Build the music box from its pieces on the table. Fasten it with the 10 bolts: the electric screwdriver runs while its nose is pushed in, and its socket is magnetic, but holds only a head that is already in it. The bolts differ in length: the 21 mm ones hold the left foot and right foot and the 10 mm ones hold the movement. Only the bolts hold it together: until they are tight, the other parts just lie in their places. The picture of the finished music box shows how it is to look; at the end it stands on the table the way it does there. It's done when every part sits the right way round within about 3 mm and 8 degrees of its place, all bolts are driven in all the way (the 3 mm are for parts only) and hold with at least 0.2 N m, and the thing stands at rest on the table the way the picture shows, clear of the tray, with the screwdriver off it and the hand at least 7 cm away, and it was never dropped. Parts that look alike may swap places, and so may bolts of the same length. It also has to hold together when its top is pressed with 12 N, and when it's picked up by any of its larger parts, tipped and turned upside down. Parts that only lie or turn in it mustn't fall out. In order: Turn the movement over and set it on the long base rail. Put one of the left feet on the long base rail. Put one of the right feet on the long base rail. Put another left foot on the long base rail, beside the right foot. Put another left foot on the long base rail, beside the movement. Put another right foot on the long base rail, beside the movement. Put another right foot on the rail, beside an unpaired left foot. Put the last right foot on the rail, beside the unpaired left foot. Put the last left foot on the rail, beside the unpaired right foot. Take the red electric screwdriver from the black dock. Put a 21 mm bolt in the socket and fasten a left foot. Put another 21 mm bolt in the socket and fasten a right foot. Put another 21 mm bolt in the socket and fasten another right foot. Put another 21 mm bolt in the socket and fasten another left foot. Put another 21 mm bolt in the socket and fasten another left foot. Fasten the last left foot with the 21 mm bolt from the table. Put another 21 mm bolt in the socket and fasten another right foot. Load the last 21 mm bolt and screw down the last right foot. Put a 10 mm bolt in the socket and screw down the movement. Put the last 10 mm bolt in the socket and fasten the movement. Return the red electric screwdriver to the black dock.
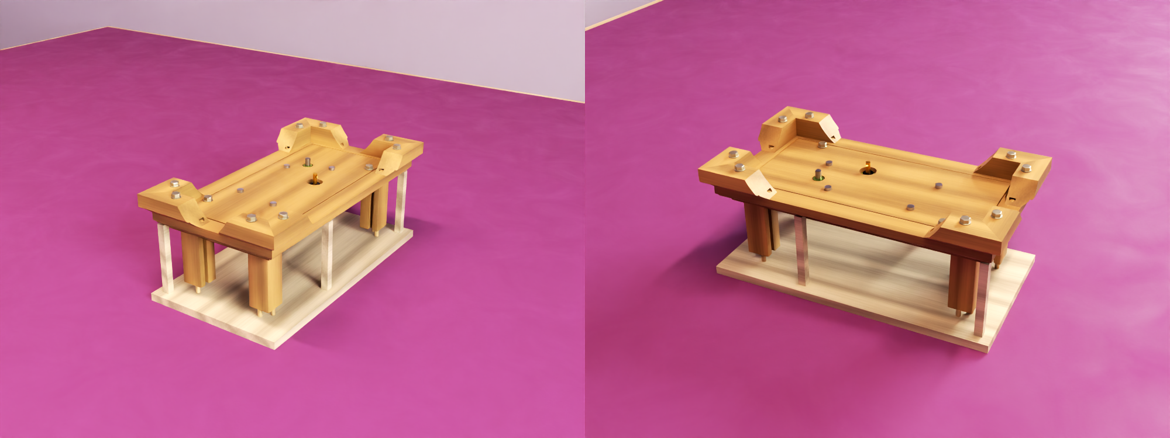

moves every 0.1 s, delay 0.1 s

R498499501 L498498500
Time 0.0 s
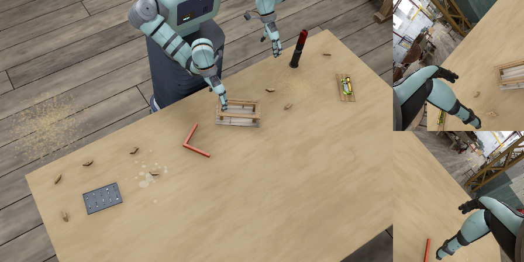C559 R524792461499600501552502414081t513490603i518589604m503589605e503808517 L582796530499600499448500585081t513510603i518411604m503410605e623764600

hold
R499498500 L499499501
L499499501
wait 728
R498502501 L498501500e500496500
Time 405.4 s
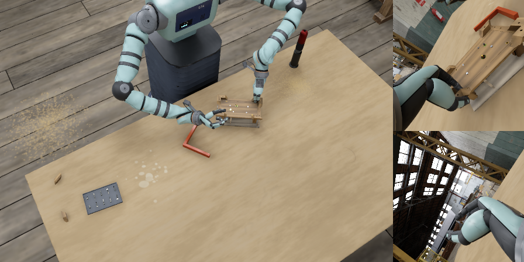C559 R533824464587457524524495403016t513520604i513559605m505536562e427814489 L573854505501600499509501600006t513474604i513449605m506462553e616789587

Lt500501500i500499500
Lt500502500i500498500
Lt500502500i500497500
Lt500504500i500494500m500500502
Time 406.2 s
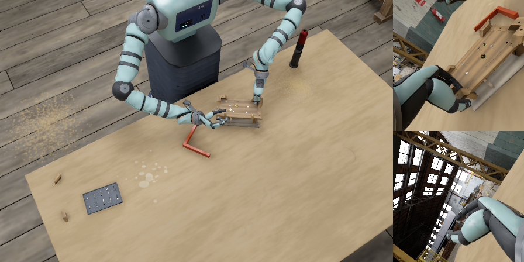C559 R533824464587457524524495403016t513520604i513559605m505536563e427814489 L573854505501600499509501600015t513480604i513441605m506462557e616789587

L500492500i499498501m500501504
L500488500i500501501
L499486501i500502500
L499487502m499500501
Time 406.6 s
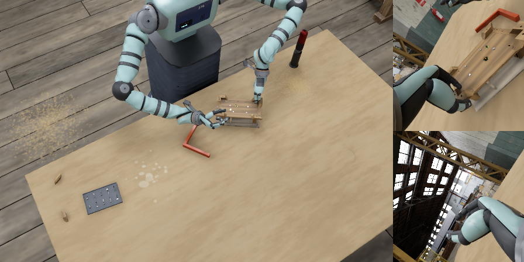C559 R533824464587457524524495403016t513520604i513559605m505536563e427814489 L573851504501600499509501600016t513480604i512439606m506463561e616788587

Li500502500
L500497501m500500501
hold
hold
hold
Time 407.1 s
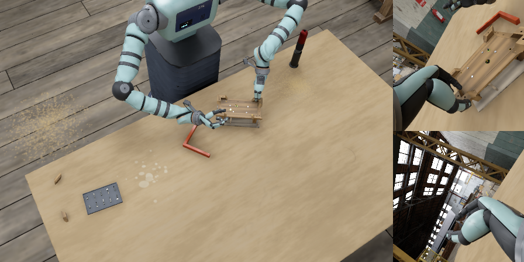C559 R533824464587457524524495403016t513520604i513559605m505536563e427814489 L573848504501600499509501600015t513480604i512441606m505464562e616786587

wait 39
R500493501 L500495501
R499486501 L500491501
R499479502 L499489501
R500475502 L499489501
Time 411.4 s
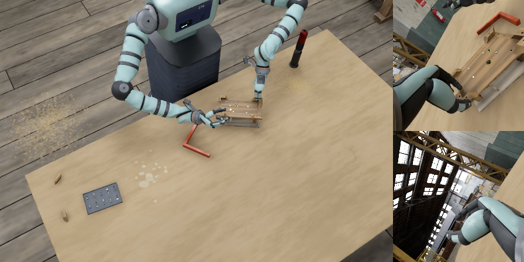C559 R533822464587457524524495403016t513520604i513559605m505536563e426813489 L573847504501600499509501600015t513480604i512441606m506464562e616785587

R500477501 L500492502
R500482500
R500489501
hold
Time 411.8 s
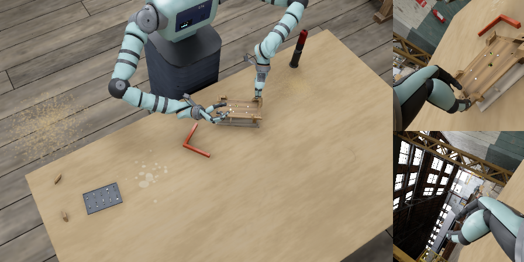C559 R533813464587457524524495403016t513520604i513559605m505536563e424809488 L573844505501600499509501600015t513480604i512441606m506464562e616783588

hold
hold
hold
B500498500
B500492500
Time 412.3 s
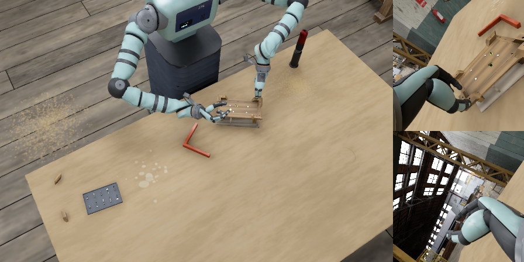C559 R533812464587457524524495403016t513520604i513559605m505536563e424808488 L573844505501600499509501600015t513480604i512441606m506464562e616783588

B500484500
L496498499 B500477500
B501470500
B501463500
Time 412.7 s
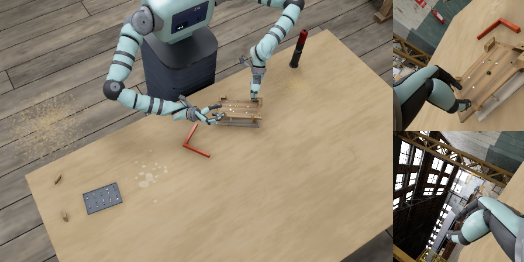C559 R527812460587457524524495403016t513520604i513559605m505536563e419808484 L567844501500600499509501600015t513480604i512441606m506464562e611783584

B500456500
B500451500
B501446500
B501441500
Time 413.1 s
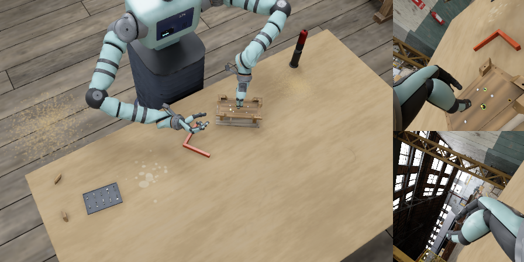C559 R510812449587457524524495403016t513520604i513559605m505536563e403808474 L549844490500600499509501600015t513480604i512441606m506464562e595783574

B501438501
B501435500
B500432500
B500430500
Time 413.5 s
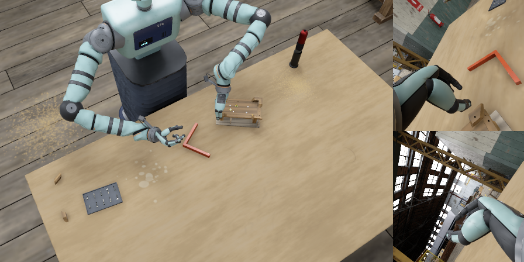C559 R486812434587457524524495403016t513520604i513559605m505536563e380808459 L526844474500600499509501600015t513480604i512441606m506464562e572783559

B501429500
B501429500
B501431500
B501433500
